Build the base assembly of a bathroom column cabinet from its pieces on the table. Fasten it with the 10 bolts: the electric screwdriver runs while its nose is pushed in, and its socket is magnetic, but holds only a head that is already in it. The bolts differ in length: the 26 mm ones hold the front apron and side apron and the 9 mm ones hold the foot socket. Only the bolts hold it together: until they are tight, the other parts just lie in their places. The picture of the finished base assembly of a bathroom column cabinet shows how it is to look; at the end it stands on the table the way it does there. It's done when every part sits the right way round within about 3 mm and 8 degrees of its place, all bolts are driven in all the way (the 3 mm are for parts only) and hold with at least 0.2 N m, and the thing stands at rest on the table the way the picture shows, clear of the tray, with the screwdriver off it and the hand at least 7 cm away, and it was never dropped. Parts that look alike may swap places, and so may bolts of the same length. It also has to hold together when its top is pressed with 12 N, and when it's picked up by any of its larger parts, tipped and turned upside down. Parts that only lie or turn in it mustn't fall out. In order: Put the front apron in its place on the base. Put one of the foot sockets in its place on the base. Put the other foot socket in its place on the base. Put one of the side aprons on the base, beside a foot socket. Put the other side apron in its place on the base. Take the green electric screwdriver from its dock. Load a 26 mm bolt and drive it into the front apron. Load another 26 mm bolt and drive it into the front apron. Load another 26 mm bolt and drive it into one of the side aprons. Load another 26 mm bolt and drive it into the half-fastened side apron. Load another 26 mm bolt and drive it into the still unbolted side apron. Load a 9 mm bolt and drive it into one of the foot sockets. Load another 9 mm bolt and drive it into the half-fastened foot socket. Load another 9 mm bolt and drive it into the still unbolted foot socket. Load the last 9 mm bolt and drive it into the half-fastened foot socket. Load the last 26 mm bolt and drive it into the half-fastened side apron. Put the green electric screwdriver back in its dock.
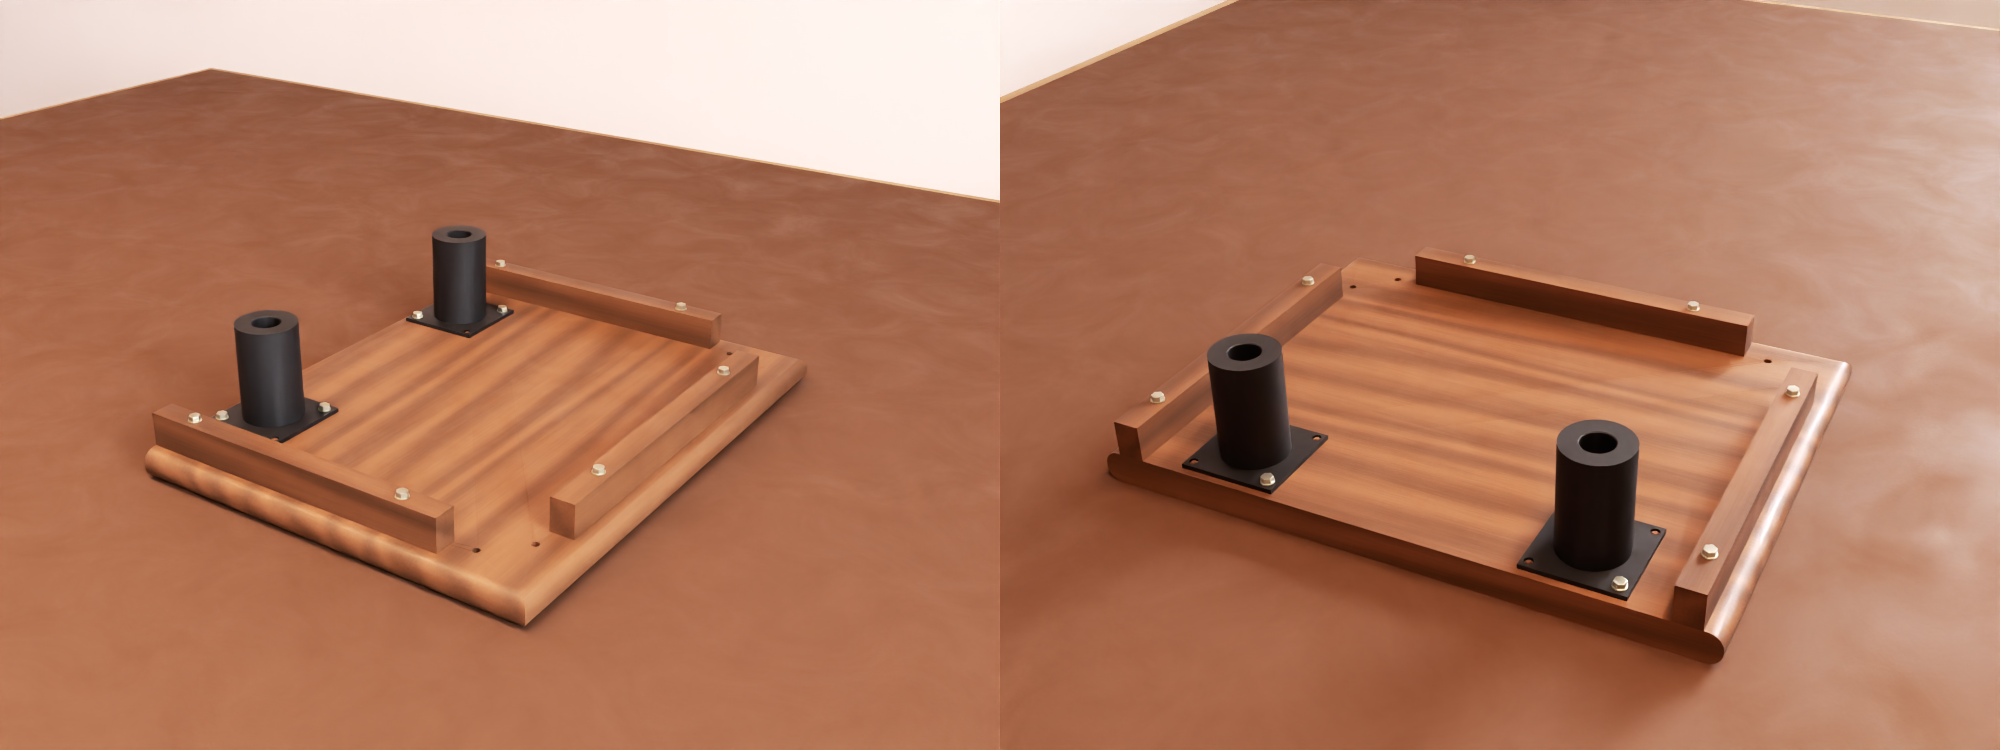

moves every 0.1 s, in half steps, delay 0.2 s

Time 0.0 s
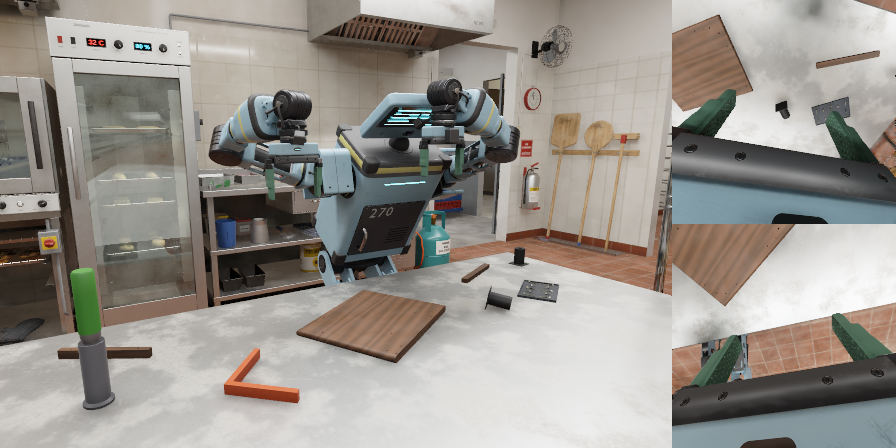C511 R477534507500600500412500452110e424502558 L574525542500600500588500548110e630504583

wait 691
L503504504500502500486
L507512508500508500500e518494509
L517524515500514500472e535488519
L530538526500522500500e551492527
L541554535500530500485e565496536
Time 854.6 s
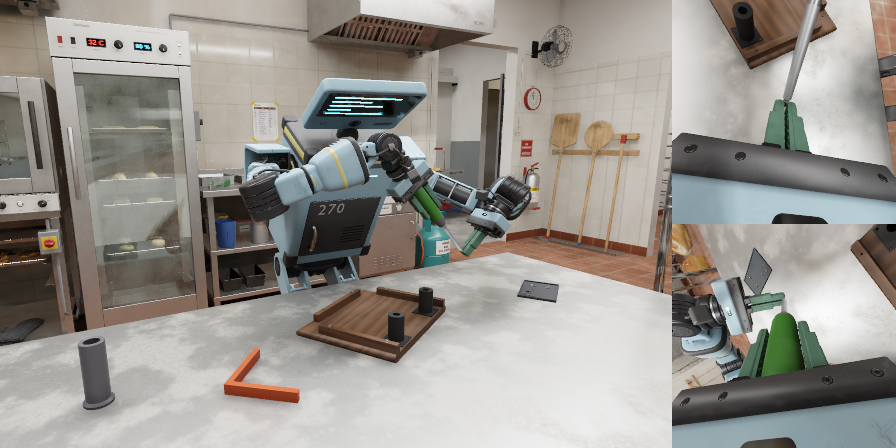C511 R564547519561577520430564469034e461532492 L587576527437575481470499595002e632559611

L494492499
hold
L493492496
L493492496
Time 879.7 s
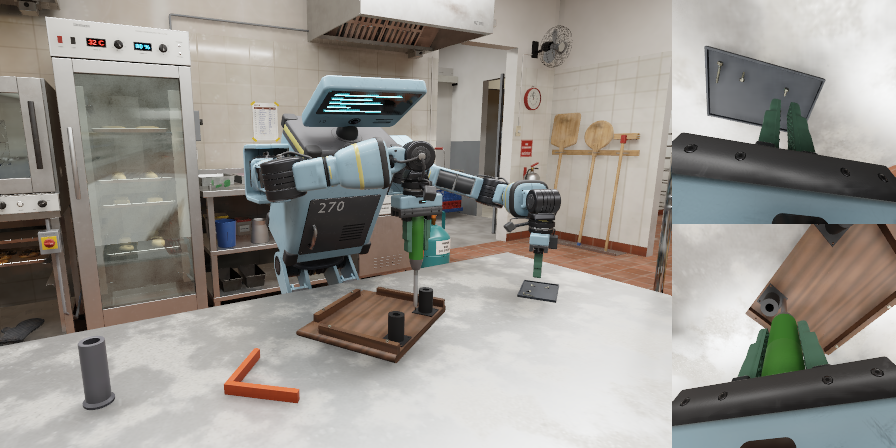C511 R549565491501600499407501463034e472522495 L646599544500600500546500589010e638546621

hold
R501502498
R503502499
R502502501
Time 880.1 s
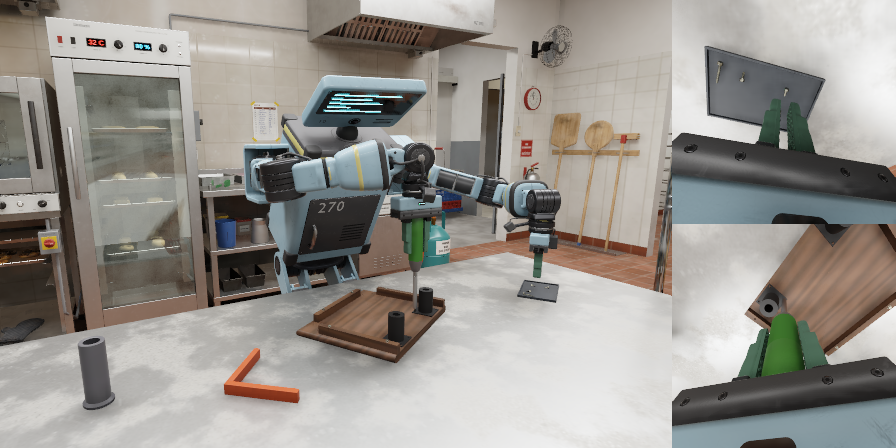C511 R548565491501600499407501463034e472522494 L646599544500600500546500589010e638546621

R501502503
R500502504
R499502502
R497502501
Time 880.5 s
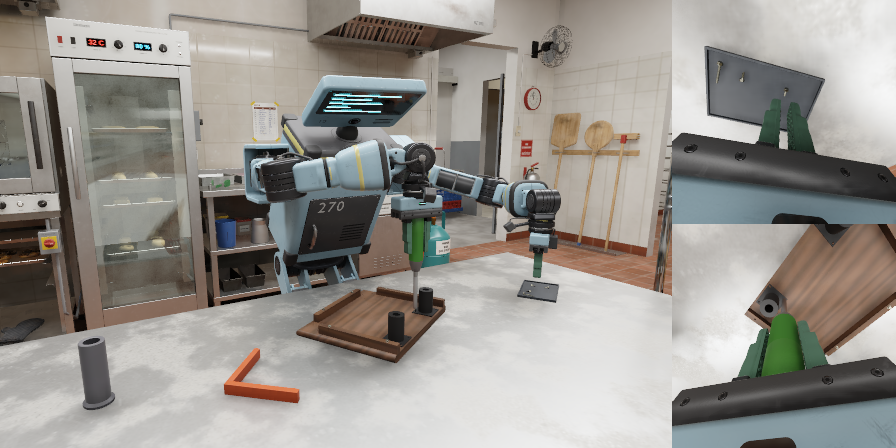C511 R549565491501600498407500463034e472522495 L646598544500600500546500589010e638546621

R499498497
R499496497
R500498500
R502500501
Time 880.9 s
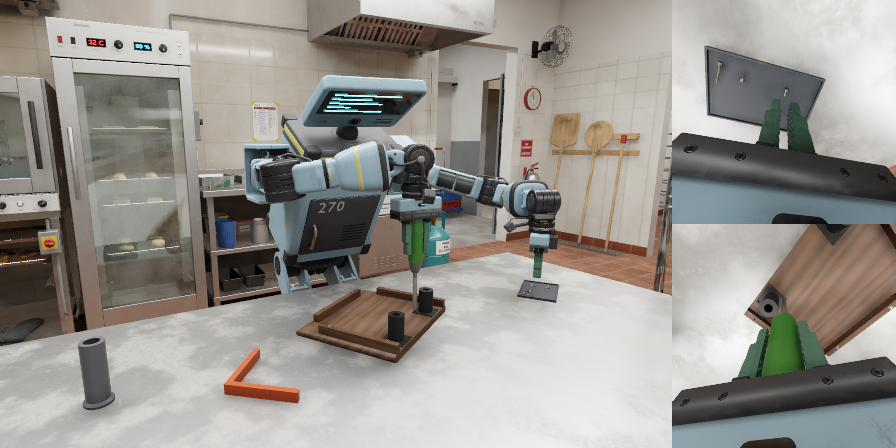C511 R548566491501600499407501463034e471522494 L646599544500600500546500589010e638546621

hold
hold
hold
hold
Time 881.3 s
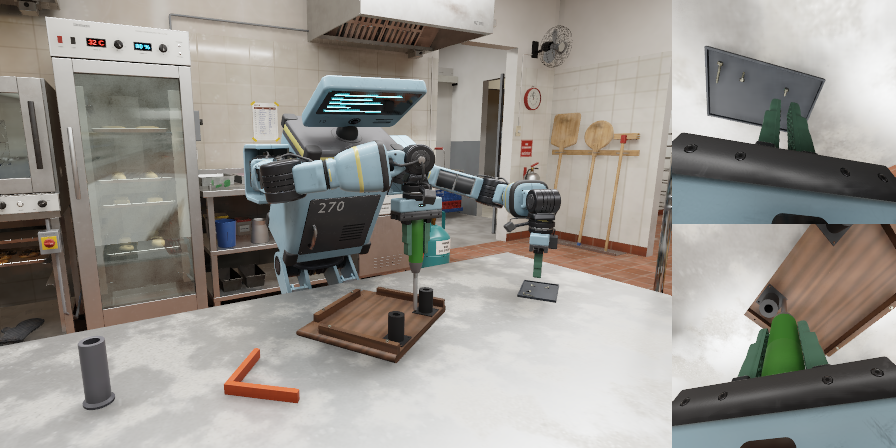C511 R549566491501600499407501463034e472523495 L646599544500600500546500589010e638546621

Re518580509
hold
hold
hold
R499504502
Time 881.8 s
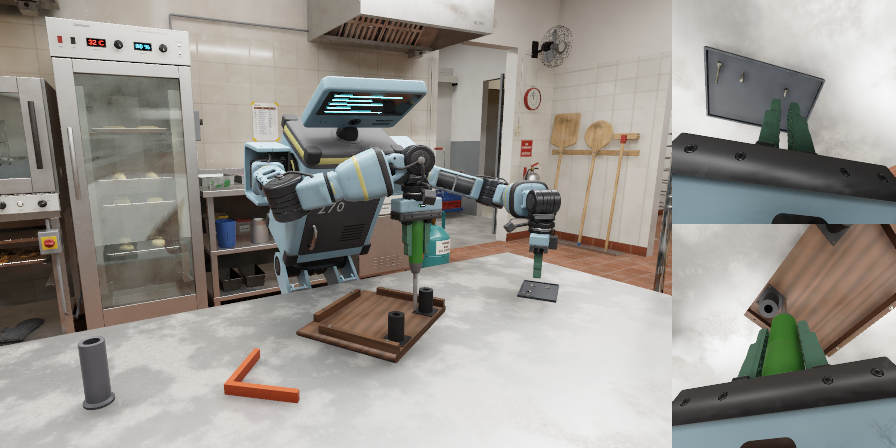C511 R549566491501600499407501463034e474533496 L646599544500600500546500589010e639547621

R500508500
R500510500
R500512500
hold
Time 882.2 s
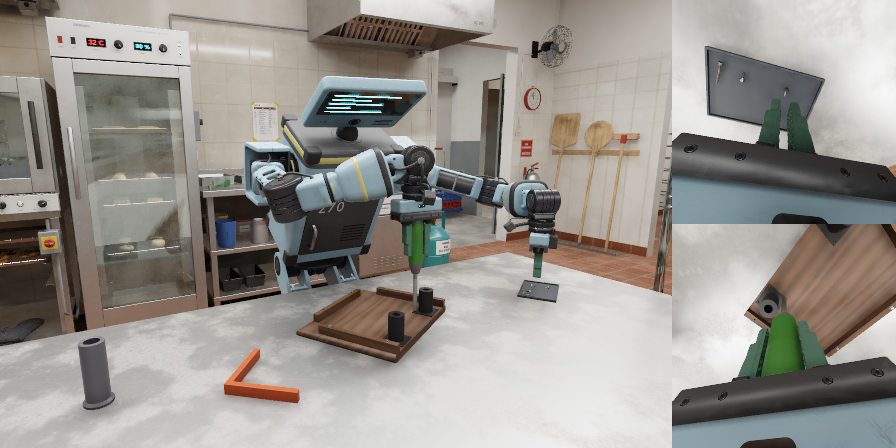C511 R548567491501600499407501463034e474533496 L646598544500600500546500589010e639547621

hold
hold
hold
Re505520504
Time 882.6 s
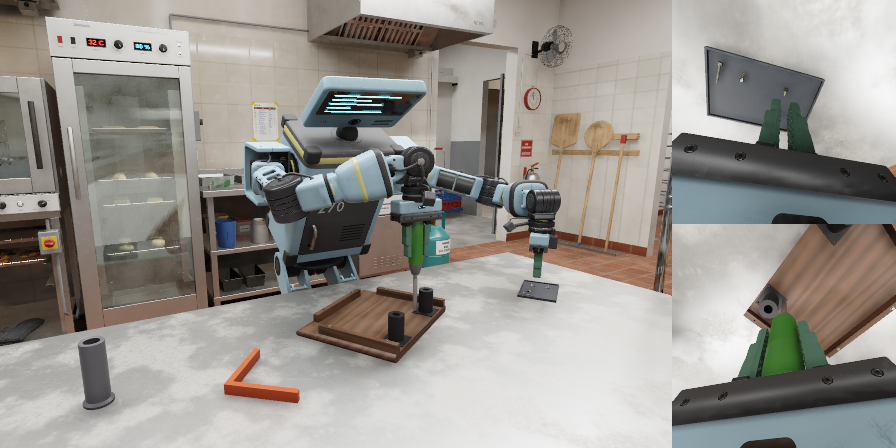C511 R548567491501600499407501463034e474533496 L646598545500600500546500589010e639547621

R500510500
hold
hold
hold
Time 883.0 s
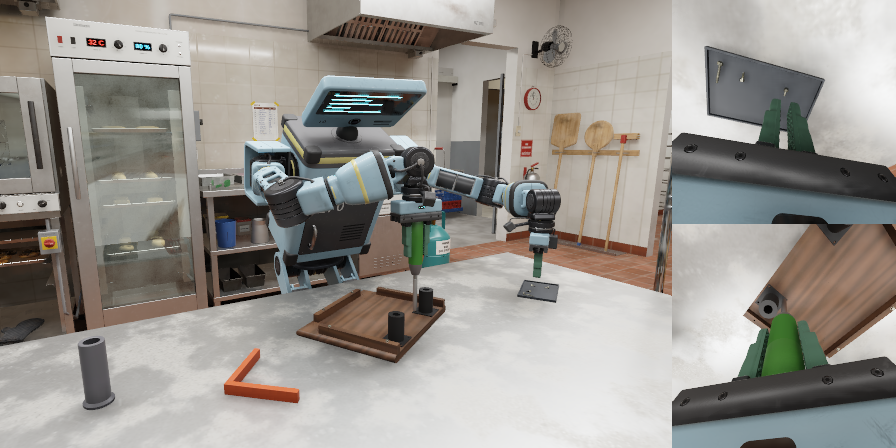C511 R548568491501600499407501463034e474536496 L646598545500600500546500589010e639547621

R500510500
hold
hold
hold
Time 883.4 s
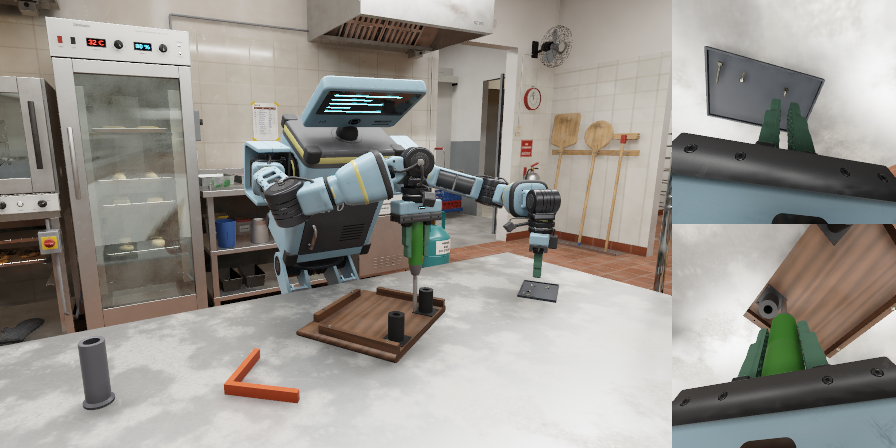C511 R548568491501600499407501463034e474536496 L646598545500600500546500589010e638547621

R500510500
hold
hold
hold
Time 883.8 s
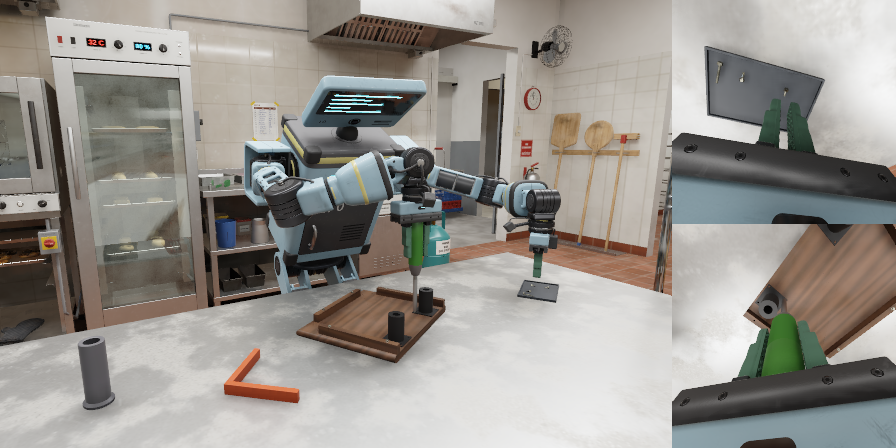C511 R548568491501600499407501463034e474536496 L646598545500600500546500589010e638547621

R500510500
hold
hold
hold
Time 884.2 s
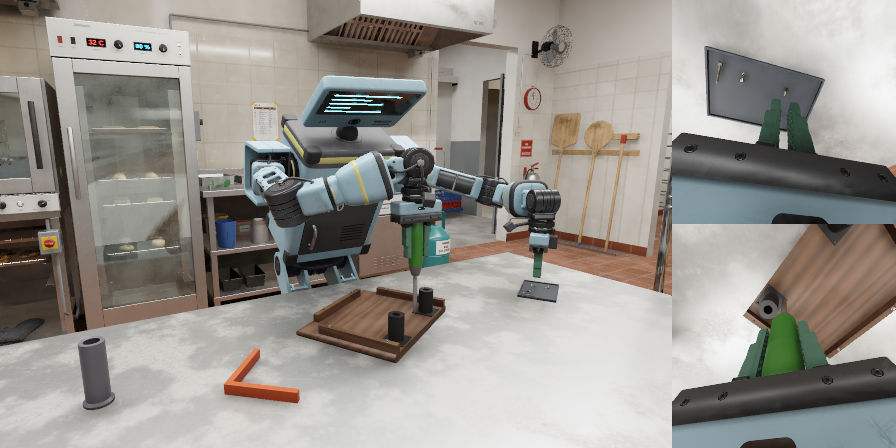C511 R548568491501600499407501463034e474536496 L646598545500600500546500589010e639547621

R500510500
hold
hold
R500510500
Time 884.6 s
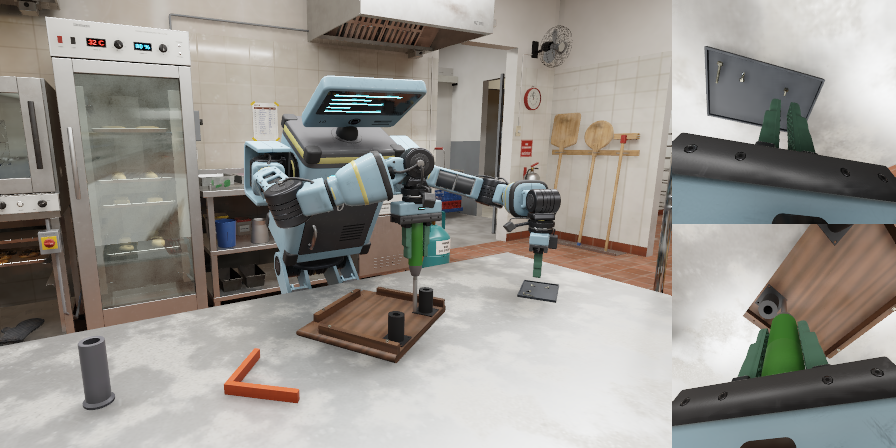C511 R548568491501600499407501463034e474536496 L646598545500600500546500589010e639547621

hold
hold
hold
R500510500
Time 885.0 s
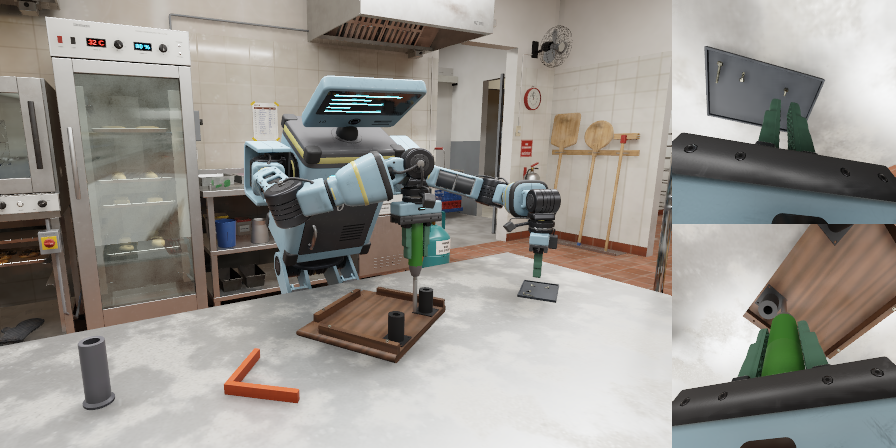C511 R548568491501600499407501463034e474536496 L646598545500600500546500589010e639547621

hold
hold
hold
R500510500
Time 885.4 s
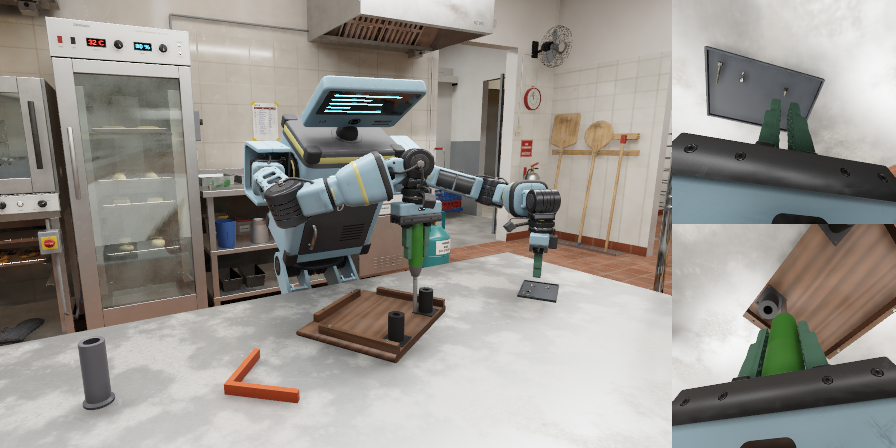C511 R548569491501600499407501462034e474536496 L646598545500600500546500589010e639547621

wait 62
L500502500
L500506500500498500500
L500510500
L501516498500496500500
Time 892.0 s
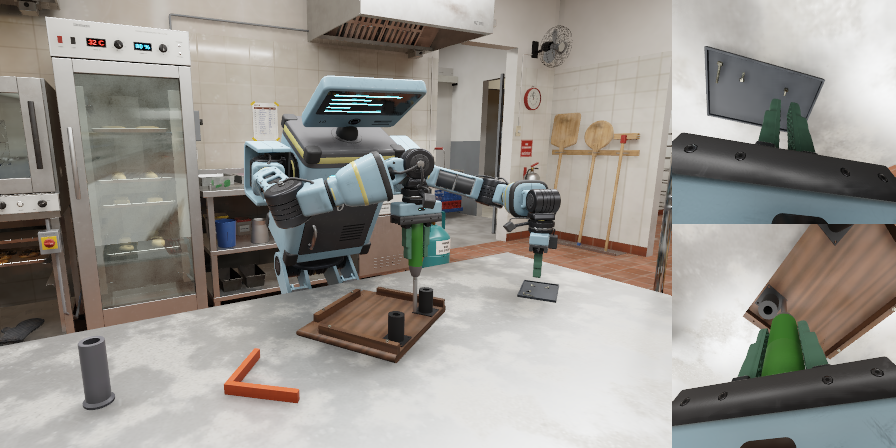C511 R548569491501600499407501463034e474536496 L646599545500600500546500589010e638547621

L502520496
L501520498500496500500
L501518498
L501514498499498502500
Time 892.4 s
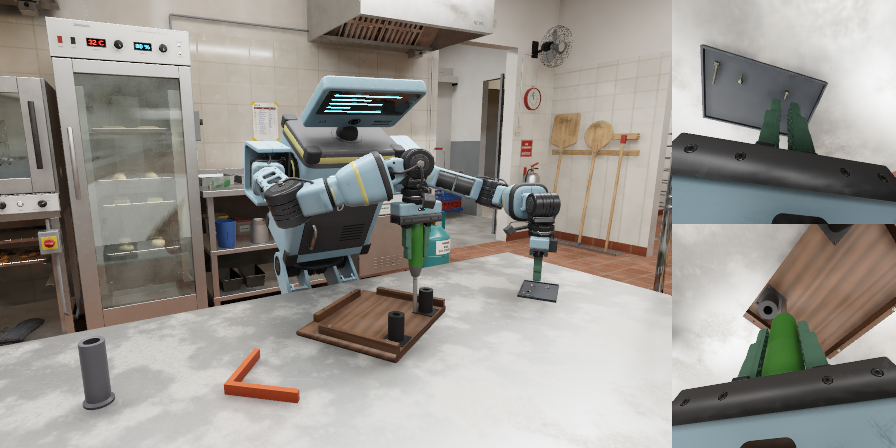C511 R548569491501600499407501463034e474536496 L646602544500600500544500590010e638548621

L501508498
hold
hold
hold
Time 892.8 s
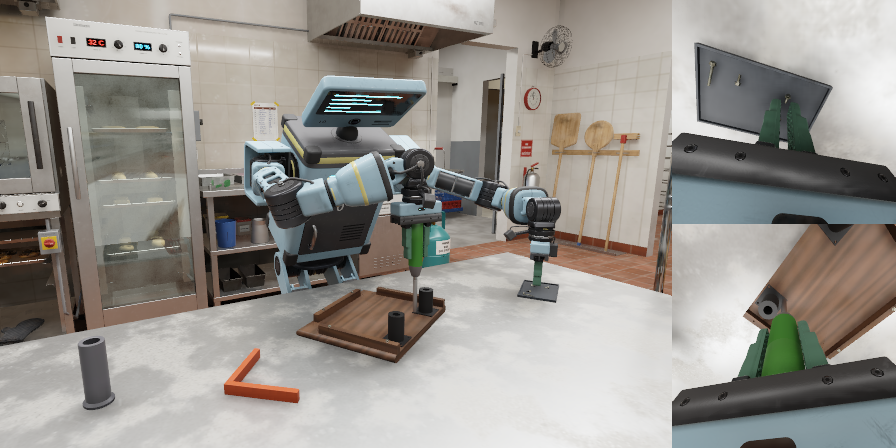C511 R548569491501600499407501463034e474536496 L647604544499600500543501590010e638549621

hold
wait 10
L500502500
L500504500
L500506500
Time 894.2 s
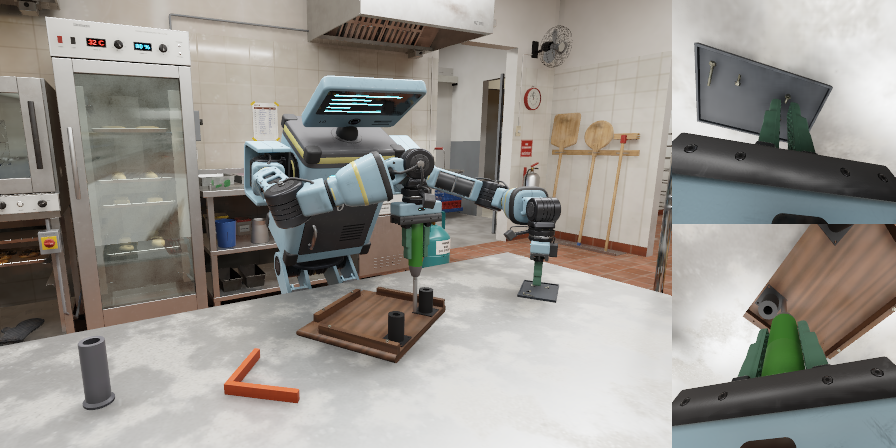C511 R548569491501600499407501463034e474536496 L647604544499600500543501590010e638549621

L500508500
L500508500
L501506498
L501506498
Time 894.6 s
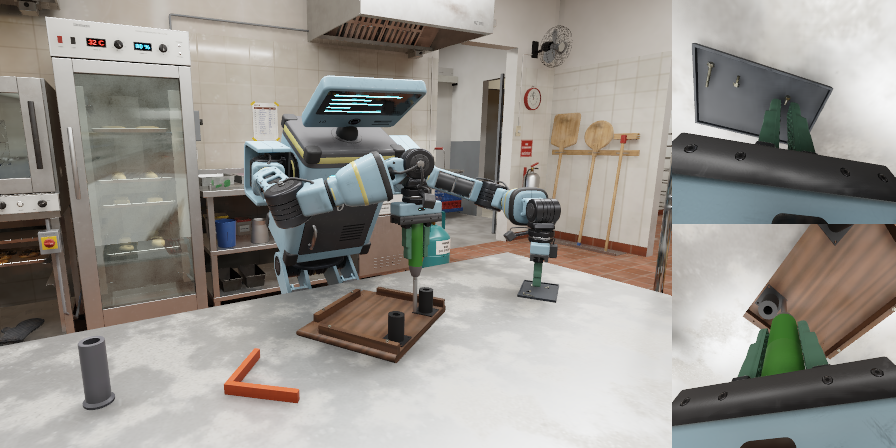C511 R548569491501600499407501463034e474536496 L647605544499600500543501590010e638549621

L503508499
L502508501
L500500500
hold
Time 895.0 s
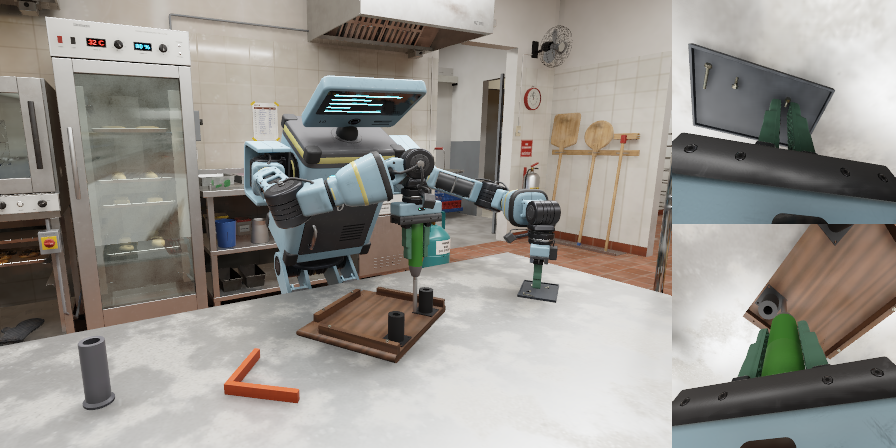C511 R548569491501600499407501463034e474536496 L647607544499600500543501590010e637550621

hold
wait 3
L503502499500500500497
hold
L501500498500500500497
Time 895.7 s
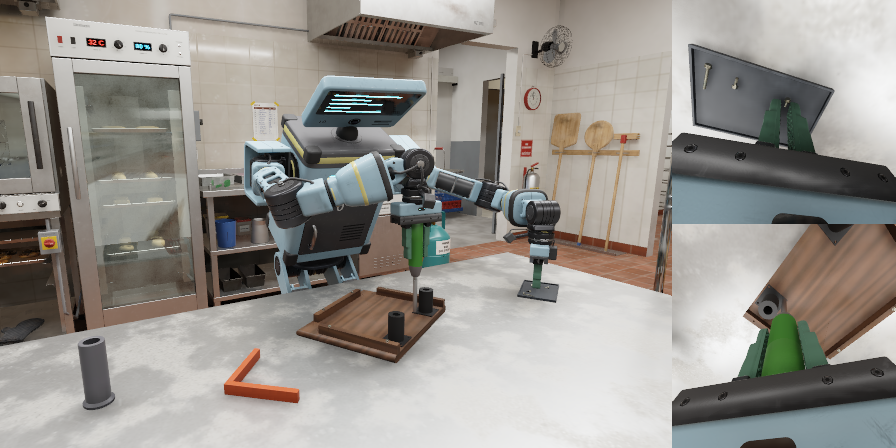C511 R548569491501600499407501463034e474536496 L646606544499600500543500590010e637550621

hold
hold
hold
hold
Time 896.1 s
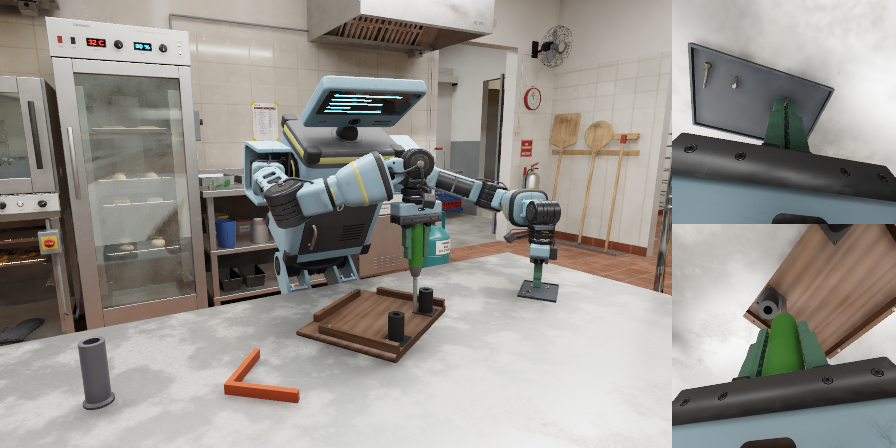C511 R548569491501600499407501463034e474536496 L647606544499600500543500590002e637550621

hold
hold
hold
hold
L500502500
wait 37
L500500500
R500506500500496500500 L500496500
R500492500500494500500e497478496 L500488500
R500454500e495436491 L498476499
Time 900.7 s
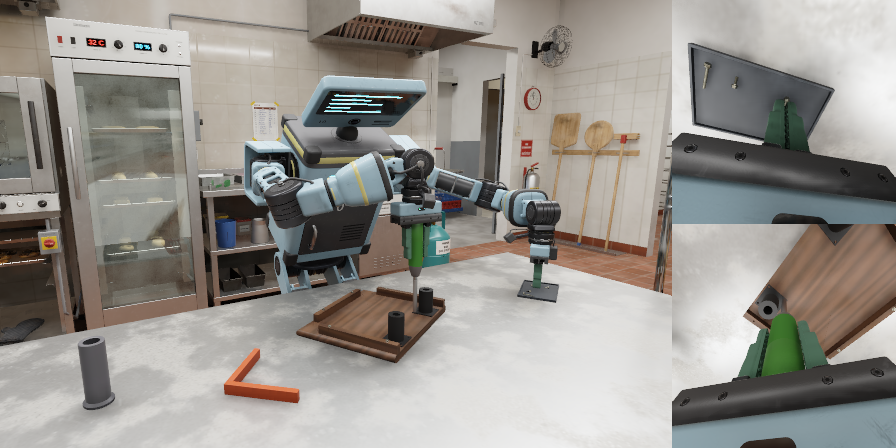C511 R548569491501600499407501463034e474536496 L647606544499600500543500590002e637550621

R500426500e497416492 L494464499501498503500
R499430502e499432497 L481456497501492507500
R501454503501500498500e497456501 L467454490503486512500
R505464509504500493500e491464500 L447460485503480521500
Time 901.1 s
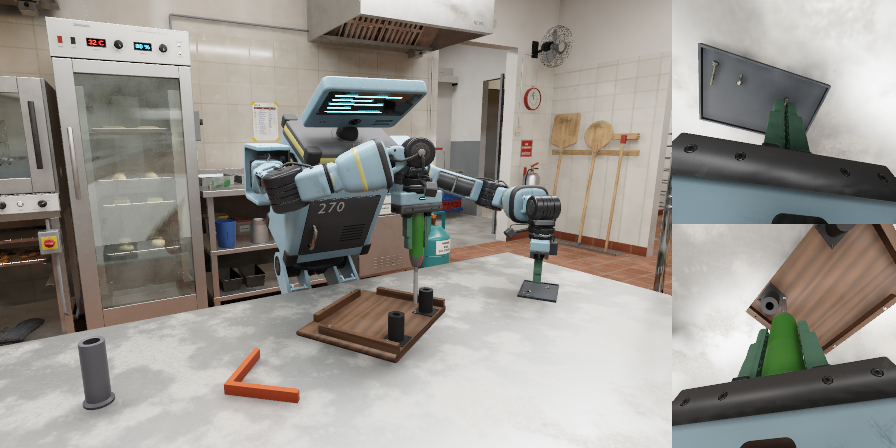C511 R549560491501600499408501460034e473525495 L646602544498600500542501591002e638549621

R510464520505500485500e484470497 L432464480502474528500
R518464536507500477500 L418468478502468532500
R524470547510500469500 L409470478502464537500
R526472555514500462500 L409470478504464538500
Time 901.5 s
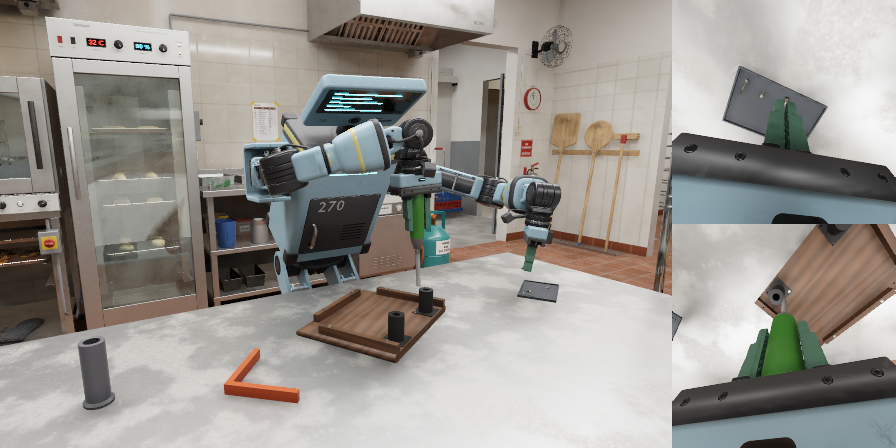C511 R550551494507600501409507460034e471517495 L636592541484599500528504596002e638547618

R527482562516500459500 L407474477504464538500
R529484563517500457500 L409472476502464537500
R529486559516502459500 L411472477502464537500e495518502
R528492552513502464500 L418474478503468535500
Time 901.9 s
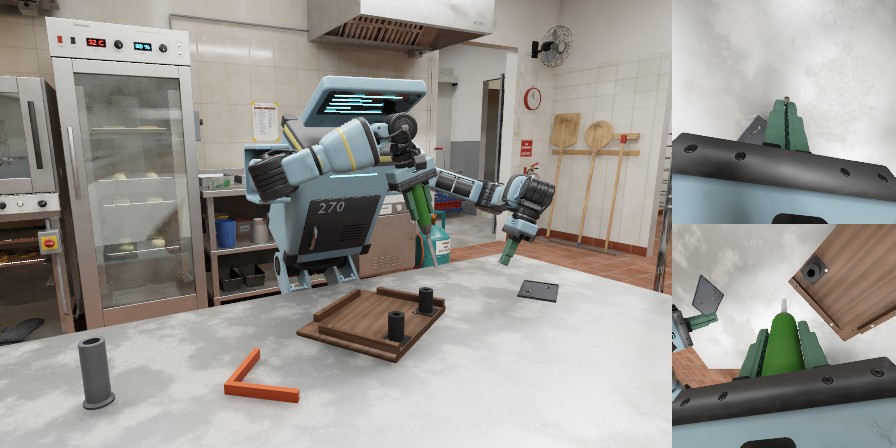C511 R555546505533594510414534462034e465522493 L615586536459591495499506600002e636551615

R526498542510500471500 L426478479502474528500
R523504531507498481500 L438484481501482521500
R517508520505500489500 L454492484500488513500
R513510511503500495500 L472498489
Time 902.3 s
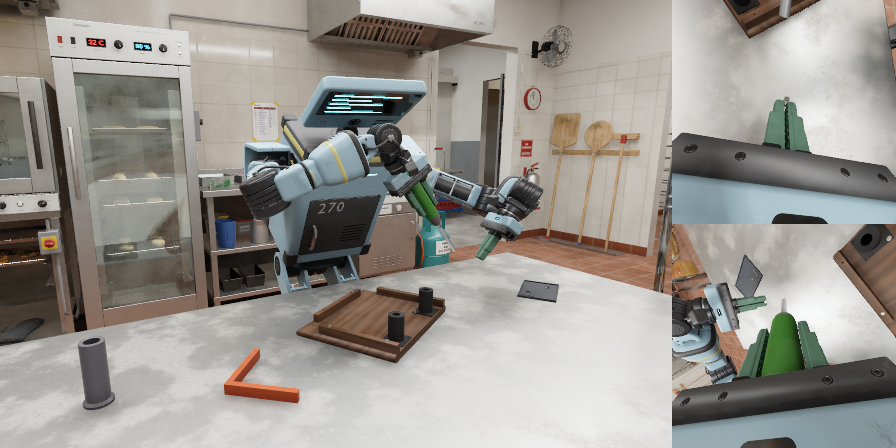C511 R562544517557580518426559467034e461531492 L597580531441579484475501597002e634555615

R509508504 L485500495499498502500
R504502502
hold
L500500500
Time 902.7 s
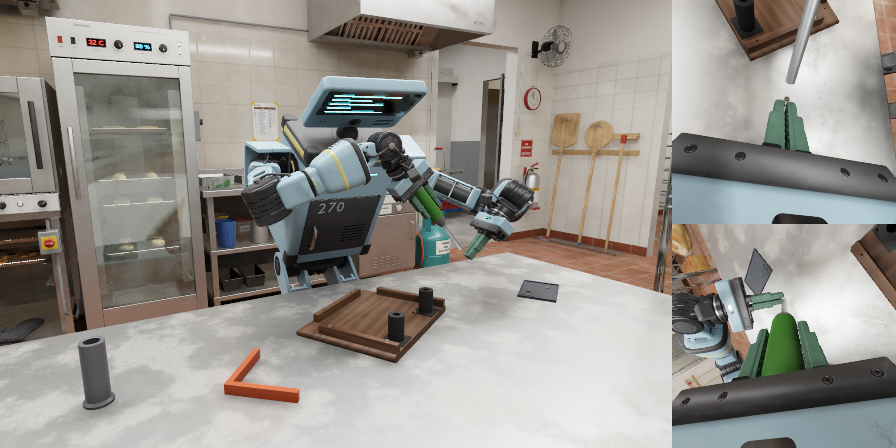C511 R565546519561577520430564468034e462534493 L590579529437575481469499595002e633557614

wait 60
L498498499
L496496498
L496494498
L495494497
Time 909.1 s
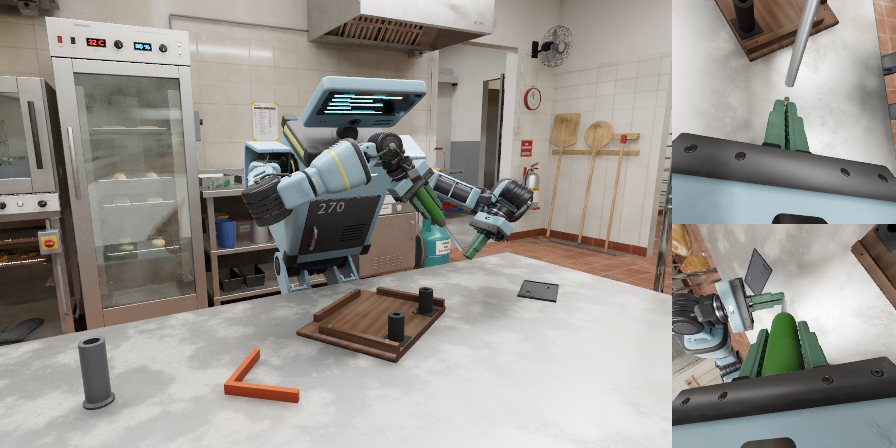C511 R565546519561577520430564468034e462534493 L590579529437575481469499595002e633557614

L492492498
L492492498
L496492498
hold
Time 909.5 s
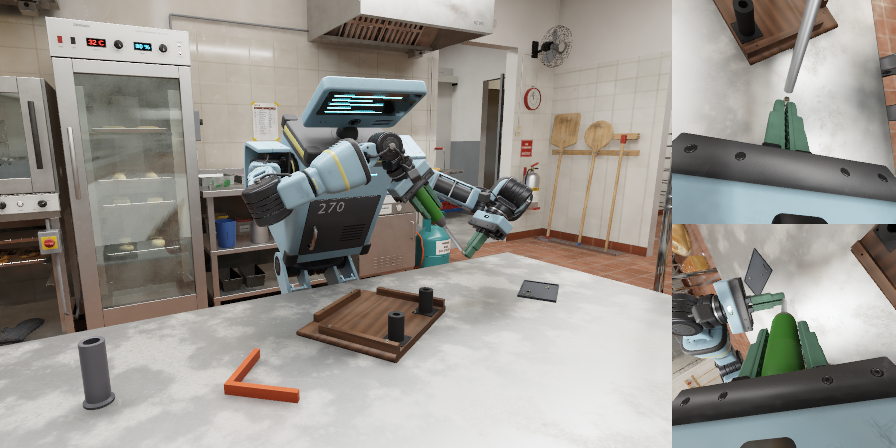C511 R565546519561577520430564468034e462534493 L589578528437575481469499595002e633557613

L498498499
hold
L500500500
hold
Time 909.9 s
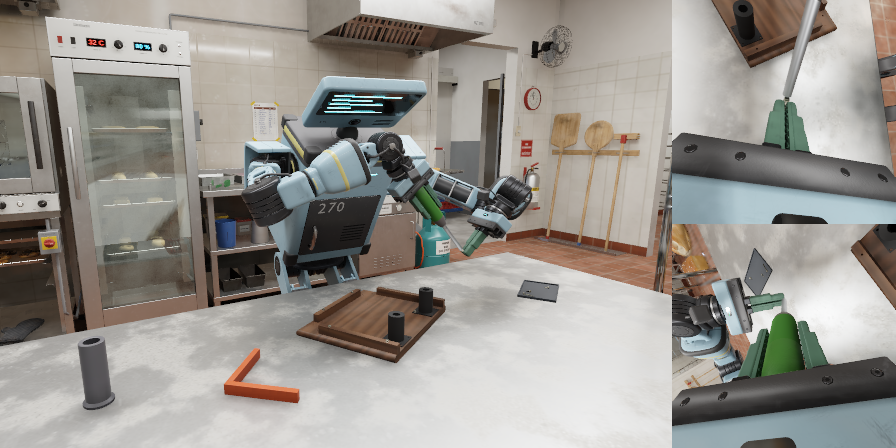C511 R565546519561577520430564468034e462534493 L588577528437575481469499595002e633557612

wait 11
L498498499
L498496499
L496496498
L496496500
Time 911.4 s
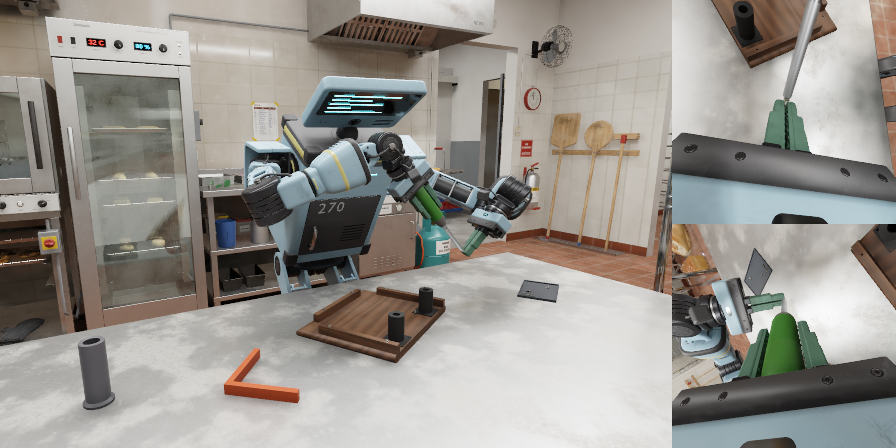C511 R565546519561577520430564468034e462534493 L588576528437575481469499595002e633557612

L496494500
L496492498
L495492497
L495492497
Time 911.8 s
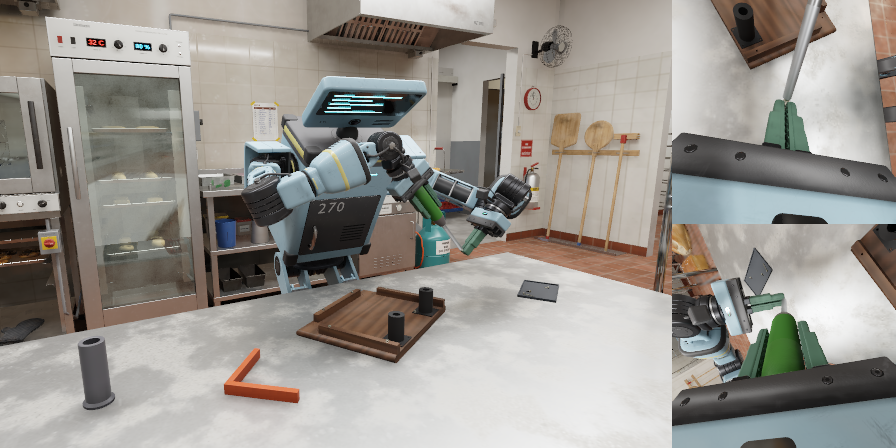C511 R564546519561577520430564468034e462534493 L588576527437575481469499595002e633557611

L494492499
L492492498
L492490498
L492490498
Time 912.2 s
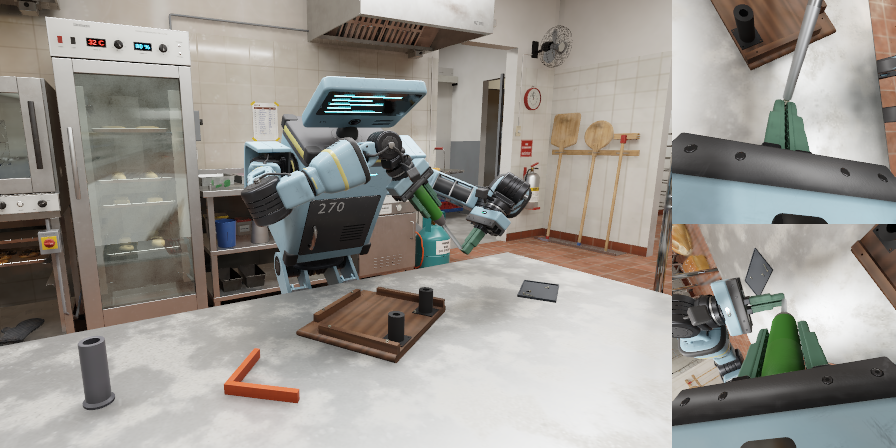C511 R564546519561577520430564468034e462534493 L587575527437576481469499595002e633556611

L492488498
L492490498
L492490498
L491490496
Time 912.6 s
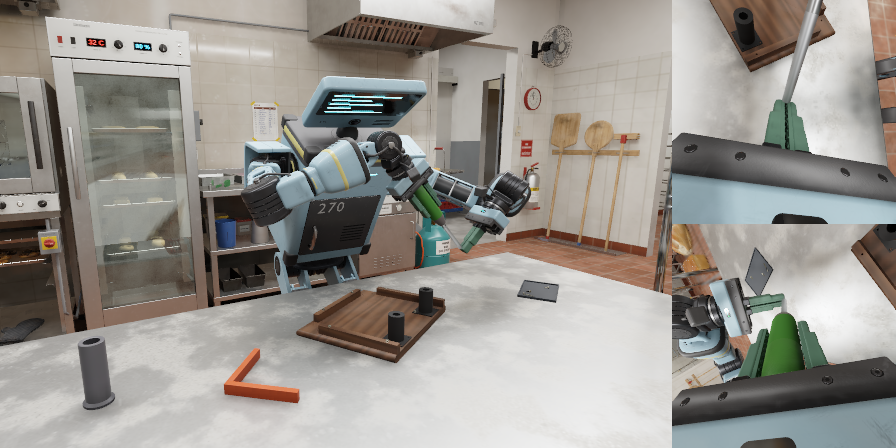C511 R564546519561577520430564468034e462534493 L586574527438576481469499595002e633556610

R500498500500500500500 L500498500500500500506
R500498500 L500500500499500502500
hold
hold
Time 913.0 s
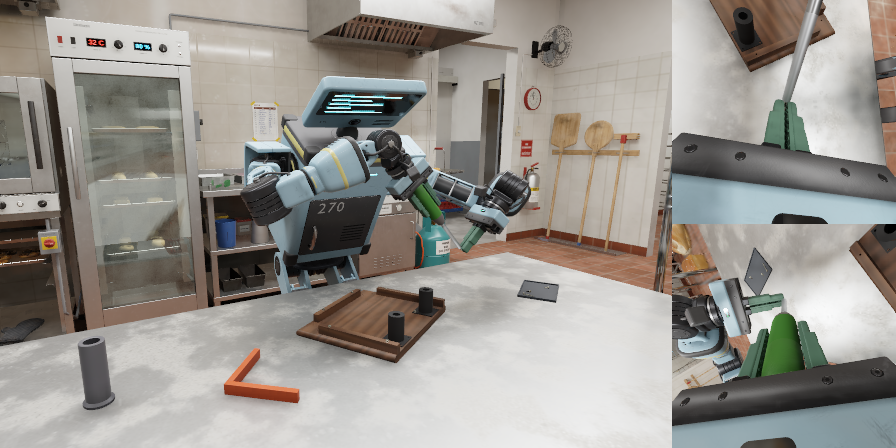C511 R564545519560577520430563468034e462534493 L586574527438576481469498595002e633556610

hold
L498498499500500500506
hold
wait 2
L498498499497500501490
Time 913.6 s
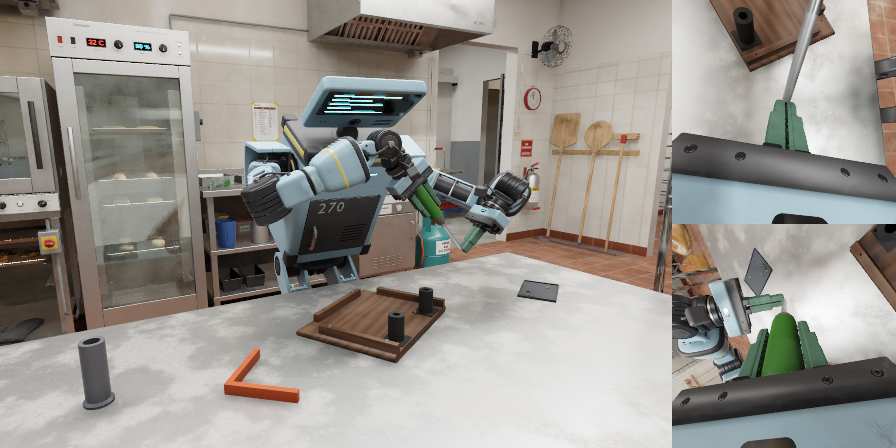C511 R564545519560577520430563468034e462534493 L587574527438576481469498595001e633556610

hold
L496500500
hold
hold
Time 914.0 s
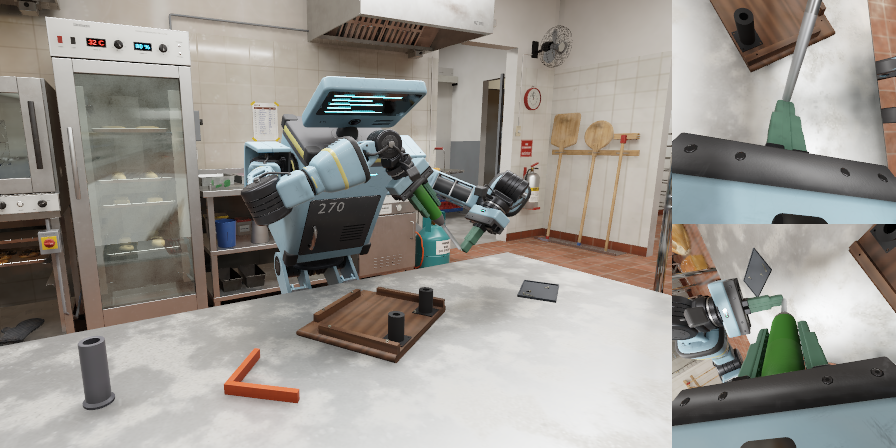C511 R564545519560578520429563468034e462534493 L587574527438576481469499595000e633556610

L498498499
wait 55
L496500498499500502514
L496500498499500502512
hold
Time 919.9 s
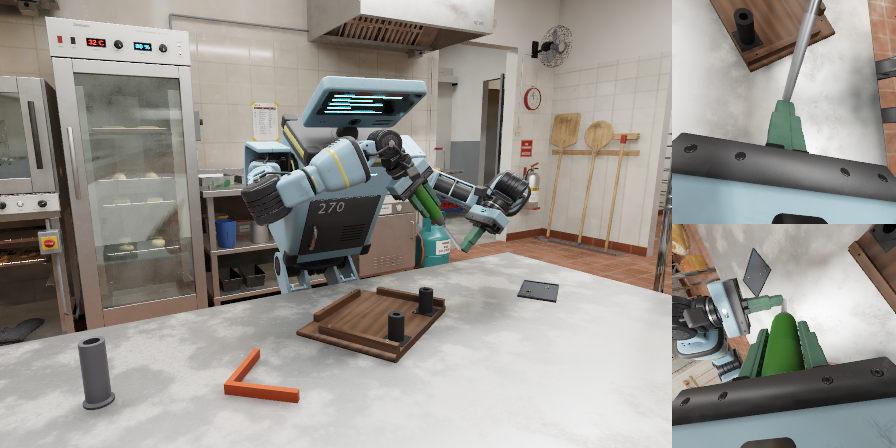C511 R564545519560578520429563468034e462533493 L587574527438576481469499595000e633556610

hold
hold
hold
L504500502
L507496504
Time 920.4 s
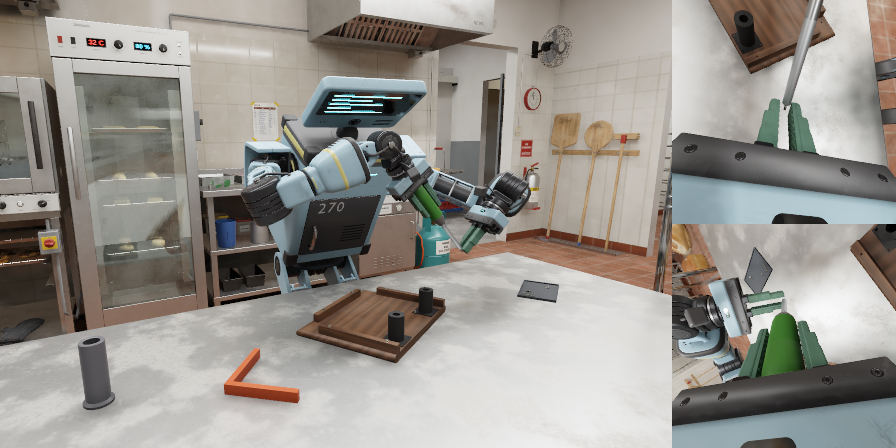C511 R564546519561577520430564468034e462534493 L586574527437575480469499595012e633556610

L512490503500502500500
L518486504500506500500
R499498497499500502500 L523484507501512498500
R499500488498500508500 L524488510500522496500
